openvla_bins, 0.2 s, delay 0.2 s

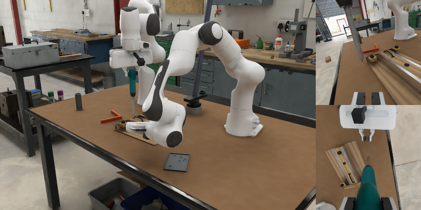R -117 -145 1410, 1 95 33, -86 18 -47, 35. L -70 88 1424, -47 -15 87, 87 3 48, 9. Camera 686, -1 -95 -33

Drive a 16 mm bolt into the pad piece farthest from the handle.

128 128 128 128 128 128 1 143 131 123 78 135 154 30
